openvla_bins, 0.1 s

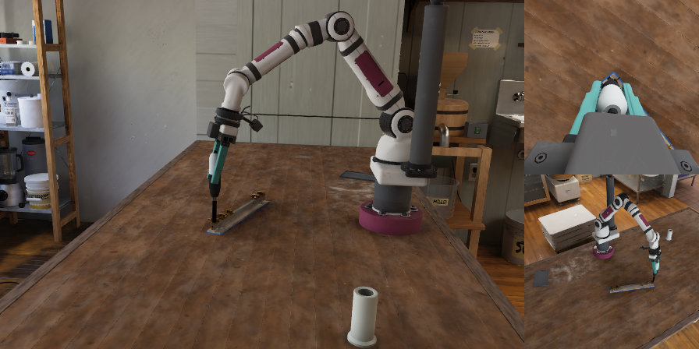R -123 6 1225, -26 95 17, -36 -26 90, 30. Camera 470, 2 -97 -25

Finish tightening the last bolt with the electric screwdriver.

128 129 128 128 128 128 64
